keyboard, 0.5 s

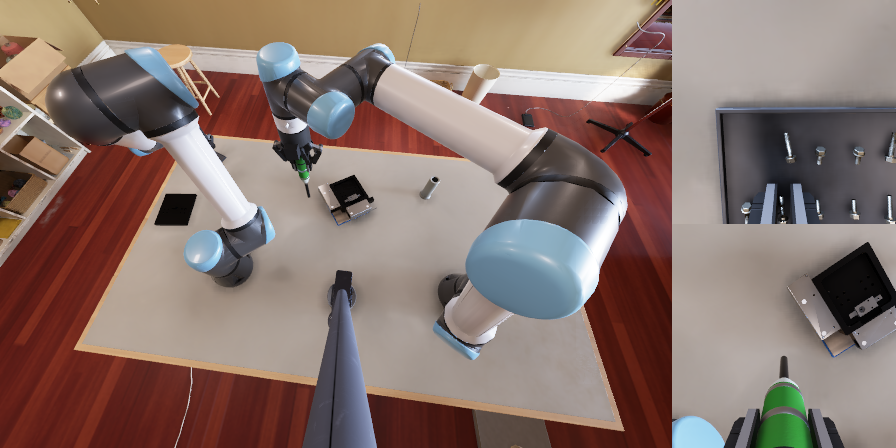R -100 521 434, 1 100 1, 99 -1 -12, 31. L -596 814 737, 0 100 0, -51 0 -86, 8. Camera 842, 0 91 42, 100 0 0

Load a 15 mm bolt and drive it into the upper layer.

R> a9 f1 s2 x31
